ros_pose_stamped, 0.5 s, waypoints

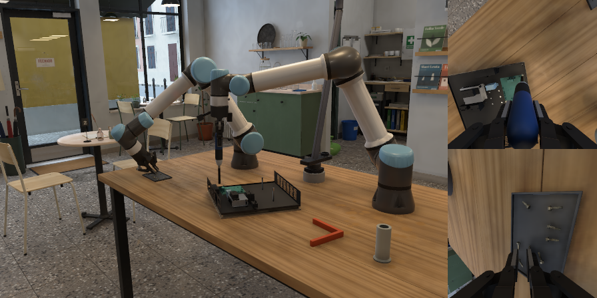R 513 -604 38, -62 -1 -79, 79 1 -62, 12. L 421 -172 235, 3 -2 -100, -61 -79 0, 32. Camera 1423 1109 567, -61 -76 -22, -78 63 -3
right_pose: {position: {x: 0.5131, y: -0.6040, z: 0.0385}, orientation: {x: -0.664, y: -0.673, z: 0.234, w: 0.226}}
right_gripper: {position: 0.0120}
left_pose: {position: {x: 0.4214, y: -0.1720, z: 0.2345}, orientation: {x: 0.947, y: -0.322, z: 0.017, w: 0.005}}
left_gripper: {position: 0.0324}

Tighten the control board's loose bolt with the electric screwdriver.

right_pose: {position: {x: 0.5238, y: -0.6047, z: 0.0336}, orientation: {x: -0.664, y: -0.673, z: 0.234, w: 0.226}}
left_pose: {position: {x: 0.3962, y: -0.1017, z: 0.2473}, orientation: {x: 0.947, y: -0.322, z: 0.017, w: 0.005}}
left_gripper: {position: 0.0000}
